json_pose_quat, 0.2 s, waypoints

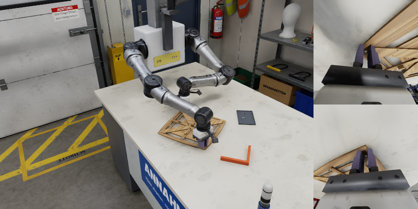R 702 -173 27, 0 0 -100, 10 -100 0, 14. L 356 -48 26, 0 0 -100, 90 -44 0, 14. Base. Camera 1524 -851 896, -77 40 -51, 49 87 -6
{"right": {"position": [0.702, -0.173, 0.027], "rotation": [0.002, -0.999, -0.049, 0.001], "gripper": 0.014}, "left": {"position": [0.356, -0.048, 0.026], "rotation": [0.001, -0.848, -0.531, -0.001], "gripper": 0.014}, "base": [0.000, 0.000, 0.000]}

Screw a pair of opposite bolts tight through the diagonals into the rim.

{"right": {"position": [0.702, -0.174, 0.026], "gripper": 0.006}, "left": {"gripper": 0.006}}
